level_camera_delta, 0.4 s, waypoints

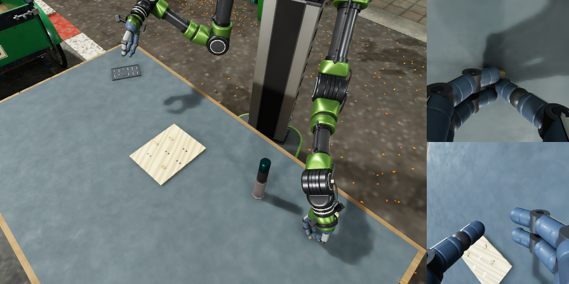R -362 733 1065, -36 78 -51, 9 58 81, 26, tips 0 -22 146, 12 21 147, -12 21 147. L 331 973 389, 0 100 0, 43 0 -90, 0, tips 0 6 144, 12 -7 146, -12 -7 146. Base. Camera 992, 0 78 63, 100 0 0

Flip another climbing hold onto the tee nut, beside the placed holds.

R507500494500497498501t500501500i500499500m500499500 L499495499t500494497i500506497m500504498 B500500500
